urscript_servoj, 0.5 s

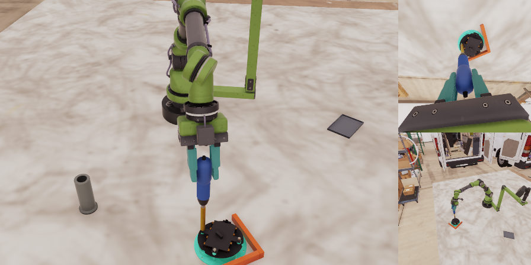R joints -15 33 -4 68 -17 72 -26, 553 131 219, 29 8 -95, -30 95 -1, 35. Camera 1184 208 787, -80 -11 -59, -13 99 0
servoj([-0.2690, 0.5828, -0.0685, 1.1840, -0.2882, 1.2622, -0.4563])
rq_move(161)

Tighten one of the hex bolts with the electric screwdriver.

servoj([-0.2672, 0.5855, -0.0662, 1.2040, -0.2780, 1.2340, -0.4470])
rq_move(255)
